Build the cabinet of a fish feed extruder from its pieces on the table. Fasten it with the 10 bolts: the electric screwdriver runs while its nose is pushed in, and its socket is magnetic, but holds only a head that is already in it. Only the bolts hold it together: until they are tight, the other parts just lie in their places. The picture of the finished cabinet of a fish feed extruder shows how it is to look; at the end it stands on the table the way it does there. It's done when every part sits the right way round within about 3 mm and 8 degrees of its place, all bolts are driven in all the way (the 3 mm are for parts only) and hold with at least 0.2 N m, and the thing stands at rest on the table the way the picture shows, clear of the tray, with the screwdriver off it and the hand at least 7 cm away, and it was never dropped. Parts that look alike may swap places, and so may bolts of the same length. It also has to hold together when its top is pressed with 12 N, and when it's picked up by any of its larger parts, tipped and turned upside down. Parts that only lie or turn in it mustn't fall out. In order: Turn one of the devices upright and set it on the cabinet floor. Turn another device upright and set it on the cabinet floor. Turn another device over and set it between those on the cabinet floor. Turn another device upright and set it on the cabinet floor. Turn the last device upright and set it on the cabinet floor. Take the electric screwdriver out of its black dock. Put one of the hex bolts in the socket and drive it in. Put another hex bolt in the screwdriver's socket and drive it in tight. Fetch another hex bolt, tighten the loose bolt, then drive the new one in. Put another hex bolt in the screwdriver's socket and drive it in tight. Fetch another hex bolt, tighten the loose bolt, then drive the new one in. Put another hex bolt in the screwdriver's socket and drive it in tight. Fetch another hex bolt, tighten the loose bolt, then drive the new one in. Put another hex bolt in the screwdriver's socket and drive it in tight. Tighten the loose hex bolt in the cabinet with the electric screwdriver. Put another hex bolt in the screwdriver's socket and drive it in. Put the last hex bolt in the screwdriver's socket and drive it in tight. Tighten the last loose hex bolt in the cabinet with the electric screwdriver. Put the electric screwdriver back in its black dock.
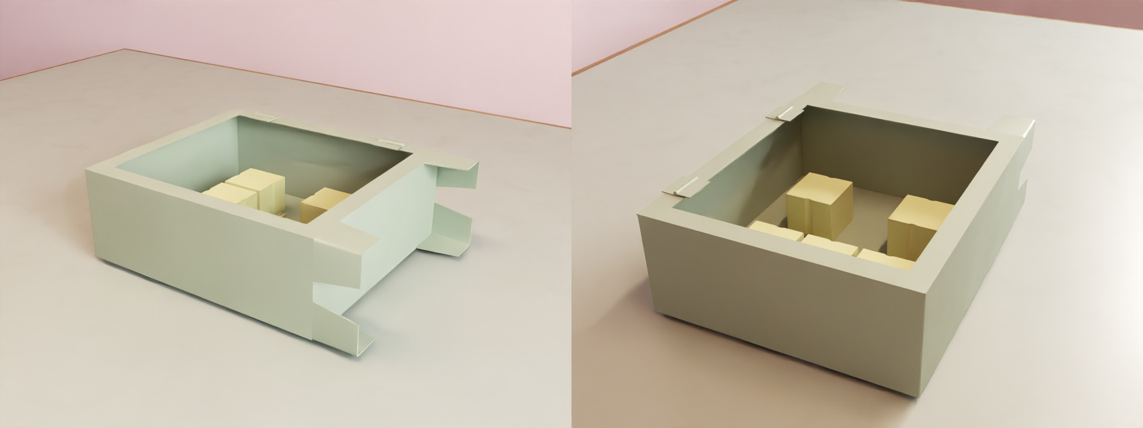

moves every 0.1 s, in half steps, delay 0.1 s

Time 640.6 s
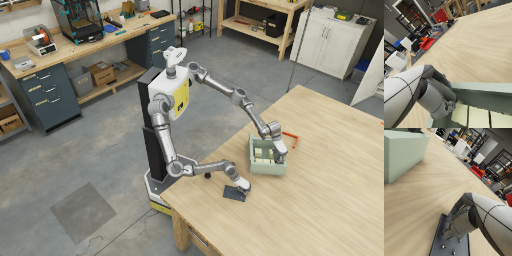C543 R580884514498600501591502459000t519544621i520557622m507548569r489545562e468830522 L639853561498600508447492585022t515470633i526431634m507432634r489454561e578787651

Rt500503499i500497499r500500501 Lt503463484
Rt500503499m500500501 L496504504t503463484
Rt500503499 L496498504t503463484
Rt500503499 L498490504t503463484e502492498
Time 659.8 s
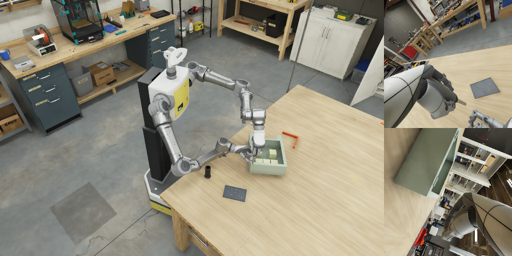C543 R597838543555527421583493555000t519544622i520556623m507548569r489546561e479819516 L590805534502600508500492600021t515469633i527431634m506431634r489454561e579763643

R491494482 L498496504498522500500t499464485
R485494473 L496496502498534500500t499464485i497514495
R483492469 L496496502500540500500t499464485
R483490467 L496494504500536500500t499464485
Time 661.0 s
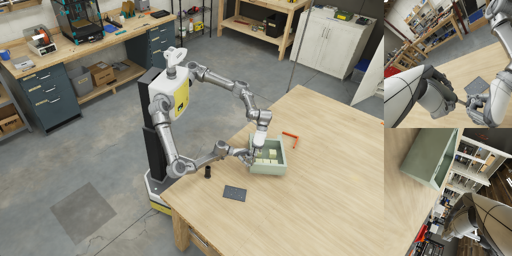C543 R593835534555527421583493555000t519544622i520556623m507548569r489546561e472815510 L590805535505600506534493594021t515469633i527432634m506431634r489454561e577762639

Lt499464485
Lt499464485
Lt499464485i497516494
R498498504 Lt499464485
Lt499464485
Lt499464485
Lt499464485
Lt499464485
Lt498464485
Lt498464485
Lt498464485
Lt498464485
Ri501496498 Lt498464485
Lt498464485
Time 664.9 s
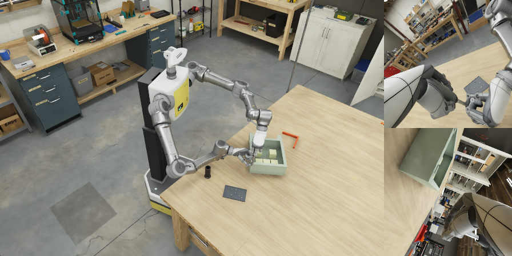C543 R592834534555527421583493555000t519544622i520556623m507548569r489546562e472815509 L590805535505600507534492594022t515469633i526431634m506431634r489454561e577762639

R502496500 Lt496464485
R504496502 Lt496464485
R502496504 Lt496464485
R498496506 Lt496464485
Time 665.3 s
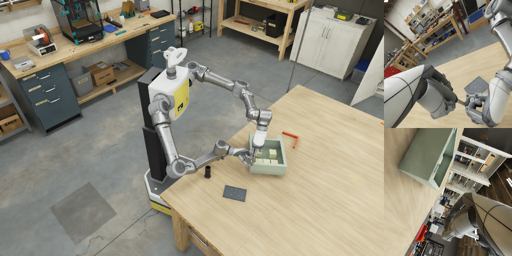C543 R593834533555527421583493555000t519544622i520556623m507548569r489546561e472814509 L590805535505600506533493594022t515469633i526431634m506431634r489454561e577762639

R496496506 Lt496464485
R496496504 Lt496464485i498515495
R496496502 Lt496464485
R498496500 Lt496464485
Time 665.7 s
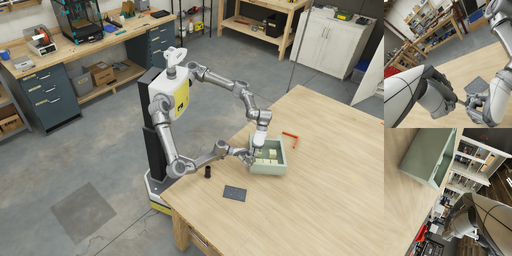C543 R592834533555527421583493555000t519544622i520556623m507548569r489546561e472815509 L590805535505600506534492594022t515469633i526431634m506431634r489454561e577762639

Lt495464485
Lt495464485
R498496504 Lt495464485
Lt495464485
Lt495464485
R500498504 Lt495464485
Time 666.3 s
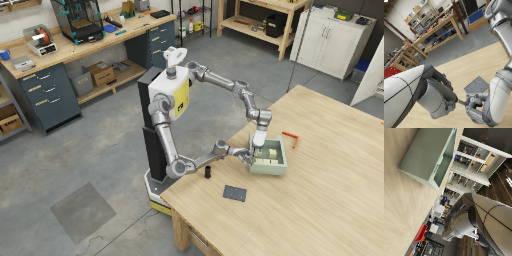C543 R592834533555527421583493555000t519544622i520556623m507548569r489546561e472815509 L590805535505600506534493594022t515469633i527431634m506431634r489454561e577762639

R498506504 Lt495464485
R498512504 Lt495464485
R498516504 Lt495464485
R498514504 Lt495464485
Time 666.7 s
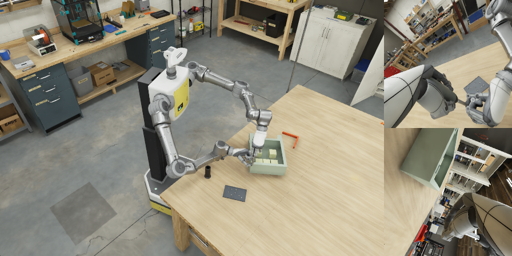C543 R592835533555527421583493555000t519544622i520556623m507548569r489546561e472815510 L590805535505600506534493594022t515469633i527431634m506431634r489454561e577762639

R498508504t500504499i500497499 Lt495464485
Rt500504499 Lt495464485
R498496502t500504499 Lt495464485
Rt500505498i501496498 Lt495464485
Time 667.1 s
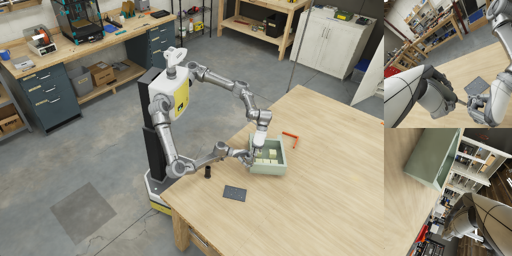C543 R592837534555527421583493555000t519545622i520556623m507548569r489546561e471817511 L590805535505600506534493594022t515469633i527431634m506431634r489454561e577762639

Rt500505498 Lt495464485
Rt500505498 Lt495464485
Lt495464485
R500498504t500504499 Lt495464485
Rt500504499 Lt495464485
Rt500504499 Lt495464485
R500498504i500495498 Lt495464485
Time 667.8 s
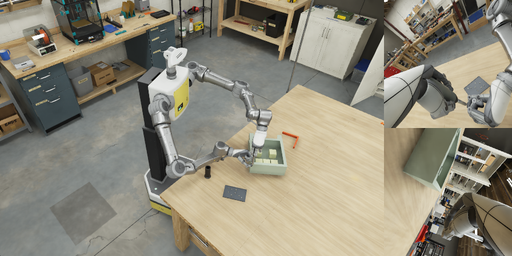C543 R592837534555527421583493555000t519546622i520555623m507548569r489546561e471816511 L590805535505600506534493594022t515469633i527431634m506431634r489454561e577762639

R504498508 Lt495464485
R507500516i501495498 Lt495464485
R511502526 Lt494464485
R515502535m500500501r500500501 Lt494464485
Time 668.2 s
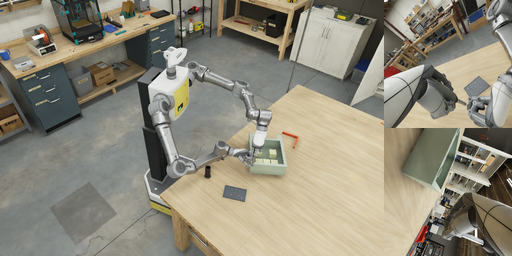C543 R593837535555527421583493555000t519546622i520555623m507548569r489546561e473817511 L590805535505600506533493594022t515469633i527431634m506431634r489454561e577762639

R514500539r500500502 Lt494464485
R513500537m500500502 Lt494464485
R509502528 Lt494464485
R505500518r500499501 Lt494464485
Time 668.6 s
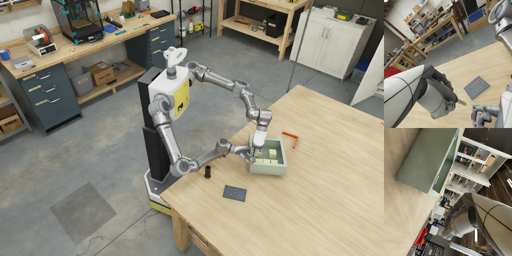C543 R597838542555527421583493555000t519546622i520555624m507548570r489546563e477820516 L590805535505600506534493594022t515469633i527431634m506431634r489454561e577762639

Rm500500501 Lt494464485
Lt494464485
Lt494464485
Lt494464485
Lt494464485
Lt494464485
Lt494464485
Lt494464485
Lt494464485
Lt494464485
Lt494464485
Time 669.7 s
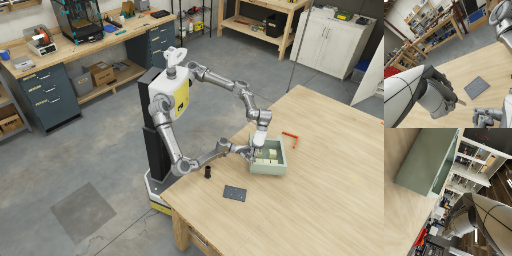C543 R597838544555527421583493555000t519546622i520555624m507548571r489545563e478821517 L590805535505600506534493594022t515469633i527431634m506431634r489454561e577762639

Lt494464485
Lt494464485
Lt494464485
Lt494464485
Lt494464485
Lt494464485
Lt494464485
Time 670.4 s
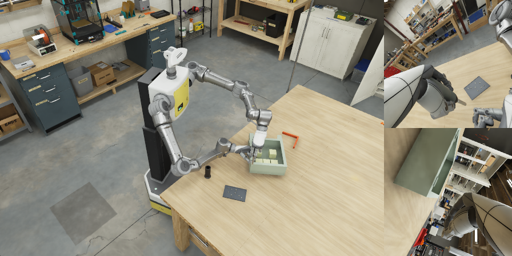C543 R597838543555527421583493555000t519546622i520555624m507548571r489545563e478821517 L590805535505600506534493594022t515469633i527431634m506431634r489454561e577762639

Lt493464485
Lt493464485
Lt493464485
Lt493464485
Lt493464485
Lt493464485
Lt493464485
Lt493464485
Lt493464485
Lt493464484i497515494
Lt493465484
Lt493465485
Lt493465485
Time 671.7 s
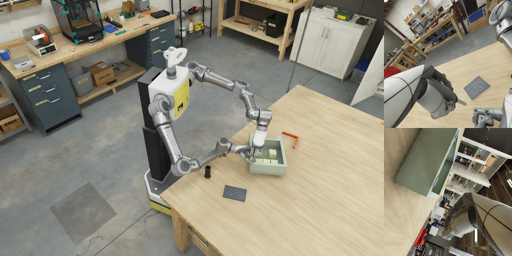C543 R597838544555527421583493555000t519546622i520555624m507548571r489545563e478821517 L590805535505600506534493594022t515469633i527431634m506431634r489454561e577762639

Lt493465485
Lt493465485
Lt493465485
Lt493465485
Lt493465485
Lt493465485
Lt493465485
Lt493465485
Lt493465485
Lt493465485
Lt492465485
Lt492465485
Lt492465485
Lt492465485
Lt492465485
Lt492465485
Lt492465485
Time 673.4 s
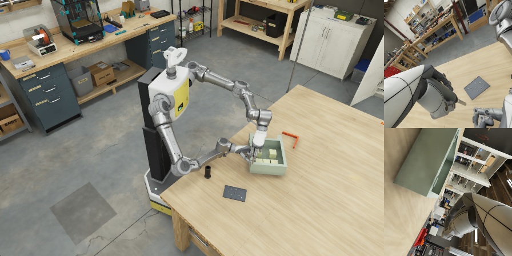C543 R597838544555527421583493555000t519546622i520555624m507548571r489545563e478821517 L590805535505600506534493594022t515469633i527431634m506431634r489454561e577762639

Lt492465485
Lt492465485
Lt492465485
Lt492465485
Lt492465485
Lt492465485
Lt492465485
Lt492465485
Lt492465485
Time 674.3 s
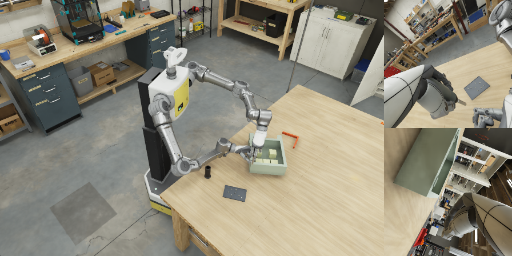C543 R597838544555527421583493555000t519546622i520555624m507548571r489545563e478821517 L590805535505600506534493594022t515469633i527431634m506431634r489454561e577762639

Lt492465485
Lt492465485
Lt492465485
Lt492465485
Lt492465485
Lt492465485
Lt492465485
Lt492465485
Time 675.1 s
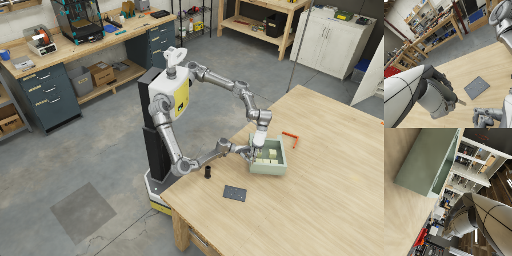C543 R597838544555527421583493555000t519546622i520555624m507548571r489545563e478821517 L590805535505600506534493594022t515469633i527431634m506431634r489454561e577762639

Lt492465485
Lt492465485
Lt492465485
Lt492465485
Lt492465485
Lt492465485
Lt492465485
Lt492465485
Lt492465485
Lt492465485
Lt492465485
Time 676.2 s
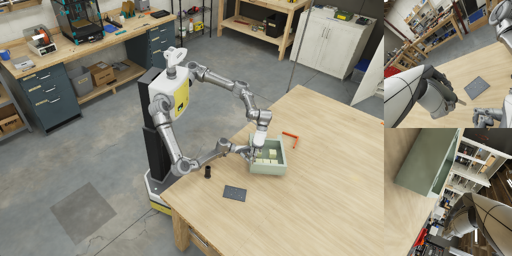C543 R597838544555527421583493555000t519546622i520555624m507548571r489545563e478821517 L590805535505600506534493594022t515469633i527431634m506431634r489454561e577762639

Lt492465485
Lt492465485
Lt492465485
Lt492465485
Lt492465485
Lt492465485
Lt492465485
Lt492465485
Lt492465485
Lt492465485
Lt492465485
Lt492465485
Lt492465485
Lt492465485
Lt492465485
Lt492465485
Lt492465485
Lt492465485
Lt492465485
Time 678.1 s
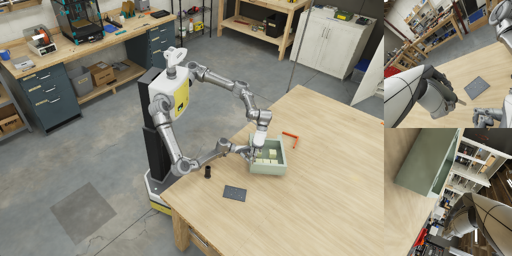C543 R597838544555527421583493555000t519546622i520555624m507548571r489545563e478821517 L590805535505600506534493594022t515469633i527431634m506431634r489454561e577762639

Lt492465485
Lt492465485
Lt492465485
Lt492465485
Lt492465485
Lt492465485
Lt492465485
Lt492465485
Lt492465485
Lt492465485
Lt492465485
Lt492465485
Lt492465485
Lt492465485
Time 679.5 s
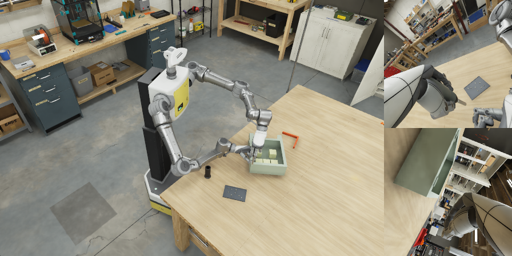C543 R597838544555527421583493555000t519546622i520555624m507548571r489545563e478821517 L590805535505600506534493594022t515469633i527431634m506431634r489454561e577762639

Lt492465485
Lt492465485
Lt492465485
Lt492465485
Lt492465484
Lt492465484
Lt492465485
Lt492465485
Lt492465485
Lt492465485
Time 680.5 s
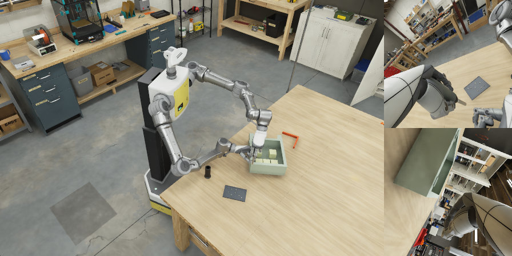C543 R597838544555527421583493555000t519546622i520555624m507548571r489545563e478821517 L590805535505600506534493594022t515469633i527431634m506431634r489454561e577762639

Lt492465485
R498498500498502502500 L498492504t492465485
R498500490496504508500 L498482504t492465485
R499504474495506514500t500503499i500496498m500500501r500500501e513478487 L498468504t492465485
R498506452493508524500t500504499 L498452504t492465485
R495512432489512536500t500503499 L500442506t492465485
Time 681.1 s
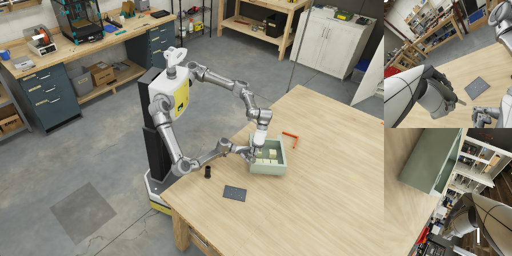C543 R597839541552528419585499553000t519546622i520555624m507548572r489545564e479819516 L590802535505600506533492594022t515469633i527431634m506431634r489454561e577761639

R491516420488514548500i501496498 L506440510500498500500t492465485
R486520413488512556500t500503499m499500501r500500501 L515450519500494500500t492465485
R479520417492510560500t500500499i500499499m499500502r500499503 L529468531500490500500t492465485
R473522421493506562500t500498500i500502500m500500502r500499505e529430471 L544496544500486500500t492465485
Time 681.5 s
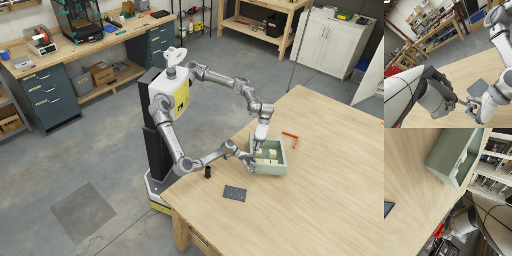C543 R595843524535534413584529545000t519546622i520555624m507548572r489545565e483808510 L592791536505600506532493595022t515469633i527431634m506431634r489454561e578755639

R467522429499502562500t499495500i499505500m500500502r500499506 L560522557500482500500t492465485
R461520436503498562500t500497500i500503500m500500502 L569538565500480500500t492465485
R454522448510494560500t499497500i499503500m500500502 L571544571500478500500t492465485e524526555
R450522460514492559500t500498500i500502500m500500502 L569544571500478500500t492465485
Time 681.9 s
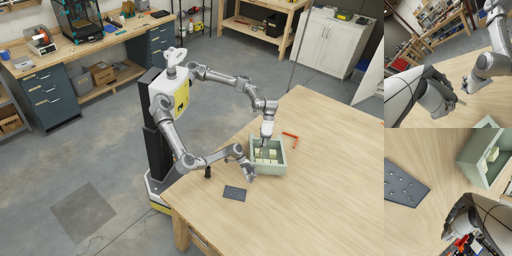C543 R588850508517543411564564543000t518542622i519559624m507547575r489543571e487795504 L603795546504600507520492598022t515469633i527431634m506431634r489454561e583758649

R447520474520488557500m500500502 L567544571500478500500t492465485
R447520484526484555500t500499500i500501500m500500502 L567544567500478500500t492465485
R450520494530480549500m500500502 L567542565502480500500t492465485
R452522504534478545500t500499500i500501500m500500502 L567542563502480500500t492465485
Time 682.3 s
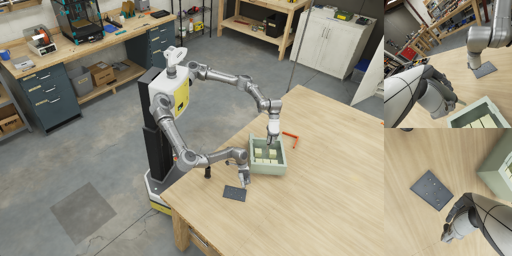C543 R577856501505557418530577556000t518540622i519561624m507547577r489543572e489785501 L618805559503600507504493600021t515469633i527431634m506431634r489454561e587764661

R451522512540476542500m500500502 L571544565500478498500t492465484
R457518522545474536500t500499500 L569548563500478498500t492465484e505522526
R463520532547474528500i499501500 L558550556500482498500t492465485
R466522539551472522500t500499500 L542554544500486500500t492465485m500515493
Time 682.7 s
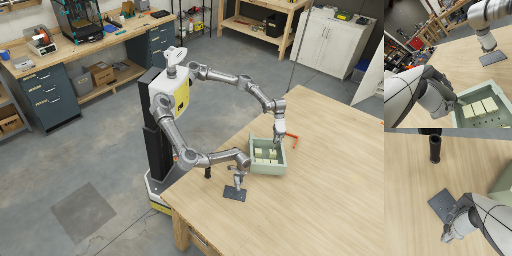C543 R568862504498577436497564577000t518539622i519562624m507547580r489543572e489782500 L633815571501600508489492599021t515469633i527431634m506431634r489454561e588769669

R472522541553472516500 L527558531500492500500t492465485
R478524545554474510500 L515566519500496498500t492465485
R484528547552476506500 L506566510500498498500t492465485m500514494
R490530546546478502500 L500564504t492465485
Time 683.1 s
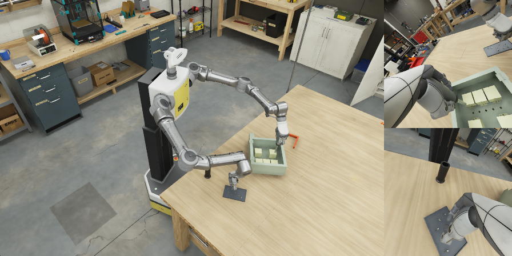C543 R562867514498595468473531591001t518538622i519563624m507547580r489543572e490786502 L640828578501600509483492598021t515469633i527431634m507431634r489454561e588775672

R495530536536484499500 L496560502t492465485
R497528526526490499500 L496554502t492465485e489524480
R497522514514494499500 L498544502t492465485
R498516508506498498500 L498532502t492465485
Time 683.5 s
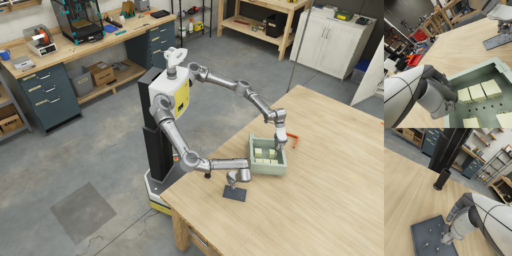C543 R561874522500600494462505592001t518538622i519563624m507547580r489543572e492793506 L641842578501600509482492598022t515469633i527431634m507431634r489454561e586782670

L496522504t492465485
R498500504500500500500 L494510502t492465485
R498496502 Lt492465485
Lt492465485
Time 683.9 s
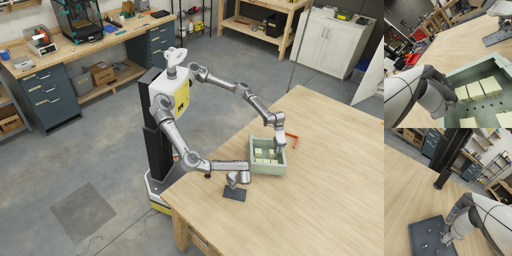C543 R561876523500600497461502592001t518538622i519563624m507547580r489543572e493795507 L641848578501600509482492598022t515469633i527431634m507431634r489454561e585785669

Lt492465485
Lt492465485
Lt492465485
Lt492465485
Lt492465485
Lt492465485
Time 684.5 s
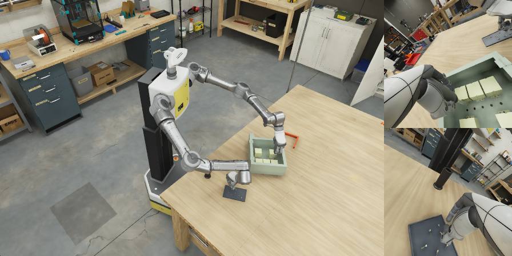C543 R561876523500600497460503592001t518538622i519563624m507547580r489543572e493795507 L640848578501600509482492598022t515469633i527431634m507431634r489454561e585785669

Lt492465485
Lt492465485
Lt493465485
Lt493465485
Lt493465485
Lt493465485
Lt493465485
Lt493465485
Lt493465485
Lt493465485
Lt493465485
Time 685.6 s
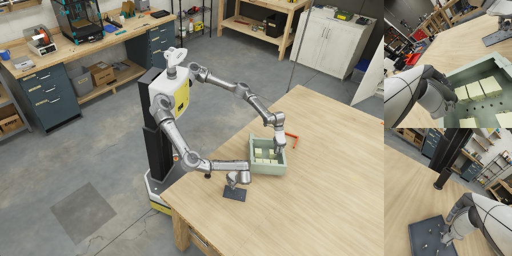C543 R561876523500600497460503592001t518538622i519563624m507547580r489543572e493795507 L640848578501600509482492598022t515469633i527431634m507431634r489454561e585785669

Lt493465485m499514493
Lt493465485
Lt493465485
Lt493465485
Lt493465485
Lt493465485
Lt493465485
Lt493465485
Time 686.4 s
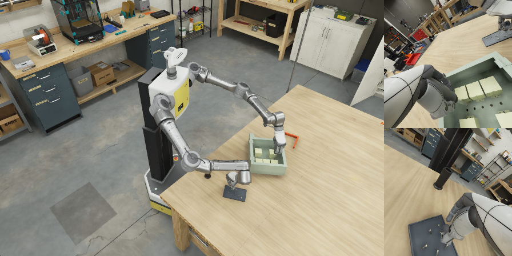C543 R561876523500600497460503592001t518538622i519563624m507547580r489543572e493795507 L640848578501600509482492598022t515469633i527431634m507431634r489454561e585785669

Lt493465485
Lt493465485
Lt493465485
Lt493465485
Lt493465485
Lt493465485
Lt493465485
Lt493465485
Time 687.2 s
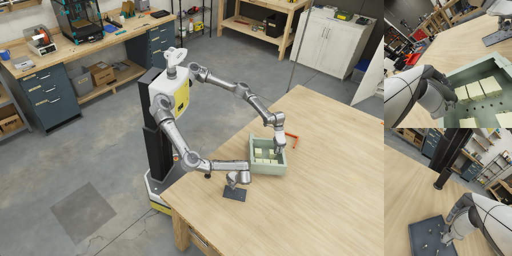C543 R561876523500600497460503592001t518538622i519563624m507547580r489543572e493795507 L640848578501600509482492598022t515469633i527431634m507431634r489454561e585785669

Lt493465485
Lt493465485
Lt493465485
Lt493465485
Lt493465485
Lt493465485
Lt493465485
Lt493465485
Lt493465485
Lt493465485
Lt493465485
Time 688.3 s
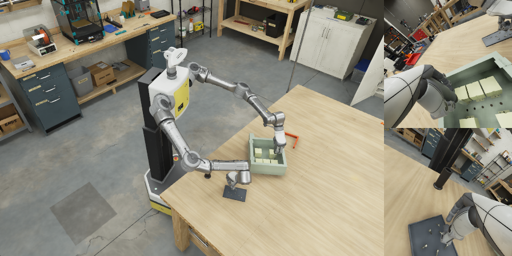C543 R561876523500600497460503592001t518538622i519563624m507547580r489543572e493795507 L640848578501600509482492598022t515469633i527431634m507431634r489454561e585785669

Lt493465485
Lt493465485
Lt493465485
Lt493465485
Lt493465485
Lt493465485
Lt493465485
Lt493465485
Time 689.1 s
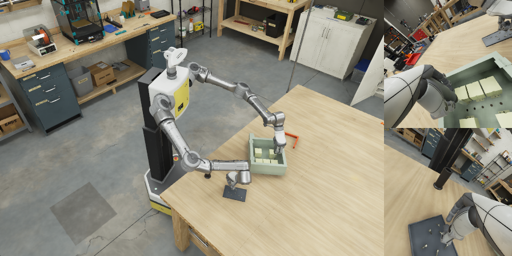C543 R561876523500600497460503592001t518538622i519563624m507547580r489543572e493795507 L640848578501600509482492598022t515469633i527431634m507431634r489454561e585785669

Lt493465485
Lt493465485m499515493
Lt493465485
Lt493465485
Lt493465485
Lt493465485
Lt493465485
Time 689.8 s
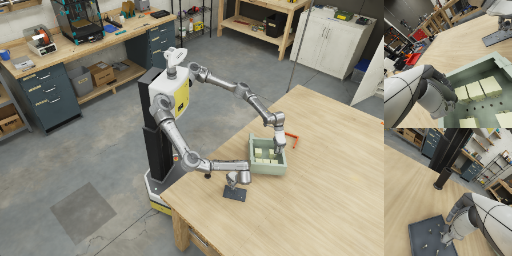C543 R561876523500600497460503592001t518538622i519563624m507547580r489543572e493795507 L640848578501600509482492598022t515469633i527431634m507431634r489454561e585785669

Lt493465485
Lt493465485
Lt493465485
Lt493465485
Lt493465485
Lt493465485
Lt493465485
Lt493465485
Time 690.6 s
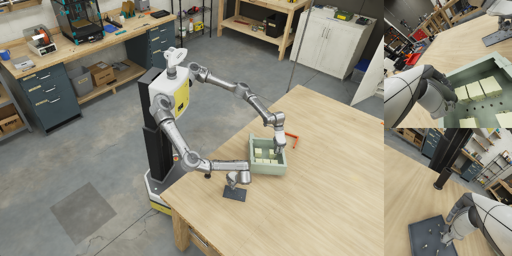C543 R561876523500600497460503592001t518538622i519563624m507547580r489543572e493795507 L640848578501600509482492598022t515469633i527431634m507431634r489454561e585785669

Lt493465485
Lt493465485
Lt493465485
Lt493465485
Lt493465485
Lt493465485
Lt493465485
Lt493465485
Lt493465485
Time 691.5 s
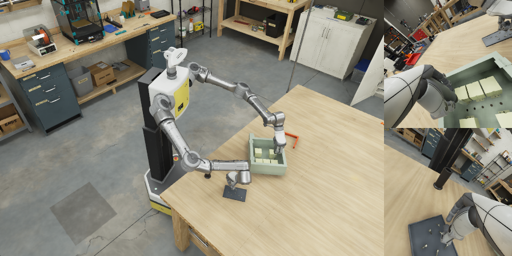C543 R561876523500600497460503592001t518538622i519563624m507547580r489543572e493795507 L640848578501600509482492598022t515469633i527431634m507431634r489454561e585785669

Lt493465485
Lt494465485
Lt494465485
Lt494465485
Lt494465485
Lt494465485
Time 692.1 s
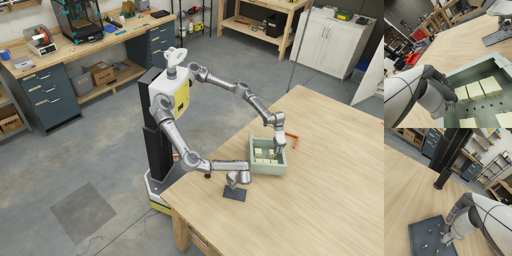C543 R561876523500600497460503592001t518538622i519563624m507547580r489543572e493795507 L640848578501600509482492598022t515469633i527431634m507431634r489454561e585785669

Lt494465485
Lt494465485
Lt494465485
Lt494465485
Lt494465485
Lt494465485
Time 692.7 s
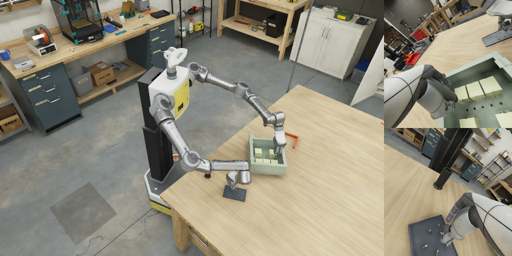C543 R561876523500600497460503592001t518538622i519563624m507547580r489543572e493795507 L640848578501600509482492598022t515469633i527431634m507431634r489454561e585785669

Lt494465485
R498498502 Lt494465485
R492506500 L498500498t494465485
R486518497 L498506494t494465485i497515495
R482526495 L498508494t494465485
R484526497 L498506498t494465485
